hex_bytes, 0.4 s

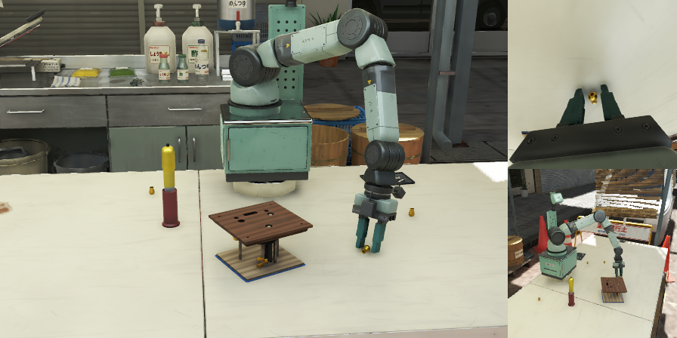R 284 692 1410, -14 97 -18, 79 0 -62, 32. Camera 707, 0 33 94, 100 -1 0

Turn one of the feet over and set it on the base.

800800800800800800FFF
